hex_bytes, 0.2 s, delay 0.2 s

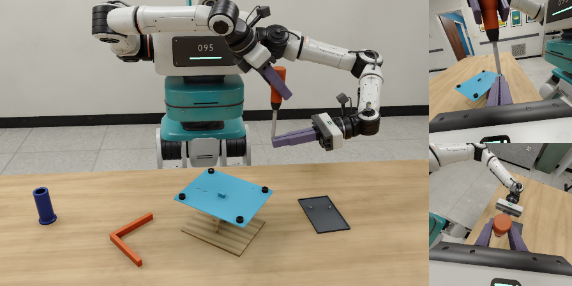R 177 394 965, 60 77 22, 35 0 -94, 37. L 174 544 960, -98 20 -8, -9 0 100, 2. Base. Camera 1503, 0 50 87, 100 0 0

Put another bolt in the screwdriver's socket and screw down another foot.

800800800800800800C8681D80A7E87FF84F7F6F86800800800
